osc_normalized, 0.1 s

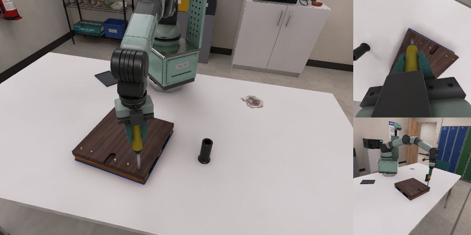R 412 489 213, 0 0 -100, 96 -27 0, 30. Camera 597 930 684, -45 -62 -65, -83 55 5

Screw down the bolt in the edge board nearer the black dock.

[0.000, 0.000, 0.000, 0.000, 0.000, 0.000, 0.99]
